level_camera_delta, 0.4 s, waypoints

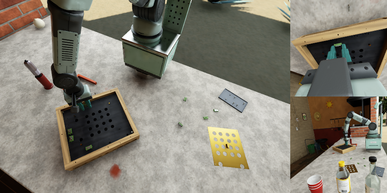R -249 571 305, 0 100 1, 90 -1 43, 22. Camera 644, 5 84 54, 100 -6 0

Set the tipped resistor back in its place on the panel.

R502499496467500484494
